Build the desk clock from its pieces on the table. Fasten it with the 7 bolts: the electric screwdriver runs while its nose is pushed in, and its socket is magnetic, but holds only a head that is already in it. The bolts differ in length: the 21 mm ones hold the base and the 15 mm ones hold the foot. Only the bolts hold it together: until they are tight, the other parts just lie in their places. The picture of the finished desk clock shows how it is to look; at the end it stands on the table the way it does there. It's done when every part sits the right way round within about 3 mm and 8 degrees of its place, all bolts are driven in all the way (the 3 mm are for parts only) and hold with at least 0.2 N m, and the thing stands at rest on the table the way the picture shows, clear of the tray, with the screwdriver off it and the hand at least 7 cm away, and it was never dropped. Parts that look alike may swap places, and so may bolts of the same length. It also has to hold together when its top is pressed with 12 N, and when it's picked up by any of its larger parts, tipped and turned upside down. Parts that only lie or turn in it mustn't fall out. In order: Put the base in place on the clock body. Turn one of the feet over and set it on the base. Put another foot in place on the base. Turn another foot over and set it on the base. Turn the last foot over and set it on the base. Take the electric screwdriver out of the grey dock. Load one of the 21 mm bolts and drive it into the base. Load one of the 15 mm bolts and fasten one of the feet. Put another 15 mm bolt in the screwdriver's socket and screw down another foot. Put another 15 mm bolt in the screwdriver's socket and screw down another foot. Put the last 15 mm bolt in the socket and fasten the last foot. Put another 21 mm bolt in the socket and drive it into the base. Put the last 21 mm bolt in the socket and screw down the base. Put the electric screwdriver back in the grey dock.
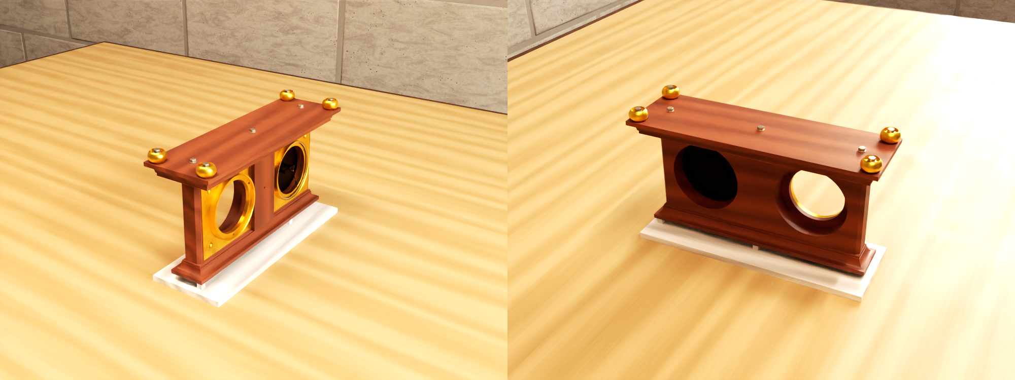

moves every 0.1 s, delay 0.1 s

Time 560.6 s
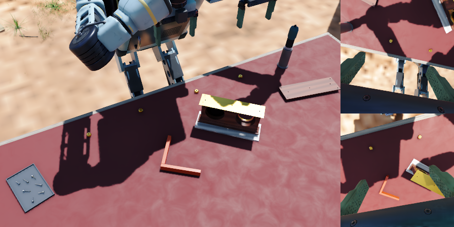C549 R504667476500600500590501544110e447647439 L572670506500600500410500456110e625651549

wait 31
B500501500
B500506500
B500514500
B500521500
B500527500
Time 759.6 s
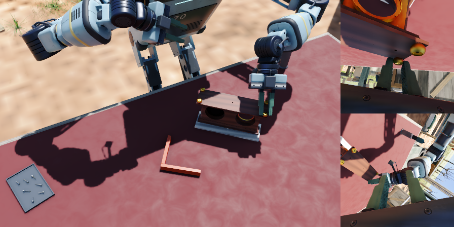C549 R510658469577556530519435573031e402663468 L577709433496571429600499494017e630669530

hold
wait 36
L500500500500500500515
L500500500500500500513
hold
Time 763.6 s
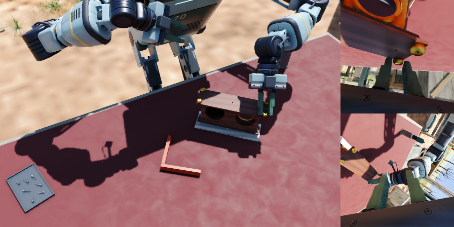C549 R510658469577556530519435573031e402663468 L577709433496571430600499494028e630669530

hold
L500499501
L500495503
L501488506
L502481512501499501500
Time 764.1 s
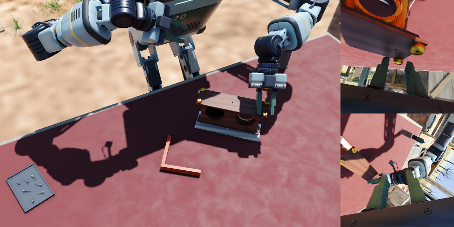C549 R510658469577556530519435573031e402663468 L577709433496571430600499494030e630669530

L504477519504497503534
L508477528509493506500
L513479534513490508500
L516484538515488509500
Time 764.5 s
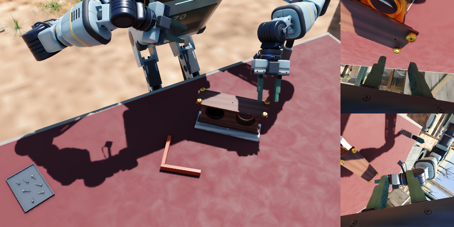C549 R510658469577556530519435573031e401663468 L579699442496575434600504500048e634663534

L517487540516486508500
L518488541517485508500
L518489541517485507500
L519490542516485506500e510487518
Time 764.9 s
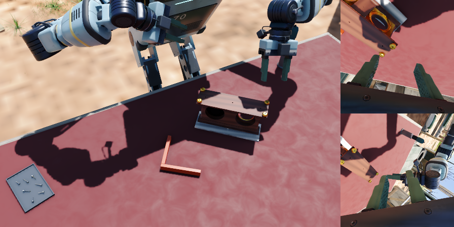C549 R510658469577556530519435573031e401663468 L586693459497588452596515522064e639658541

L519490543515485505500
L520490544515485504500
L520489545515485503500
L521491545514486502500
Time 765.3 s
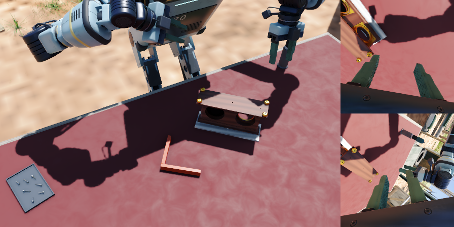C549 R510658469577556530519435573031e402663467 L595688478498596472587515546064e644653550

L522490545513487501500e510492528
Re499497501 L522491546512488501500
L522490547511489501500
L523490548509491500500
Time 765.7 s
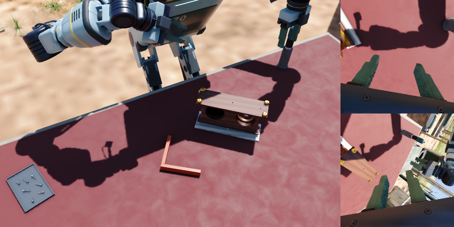C549 R510658469577556530519435573031e402663467 L604684498500600490576507564064e648650563

L524492548507493500500
L525493548
L524496547
L521501544e501507551
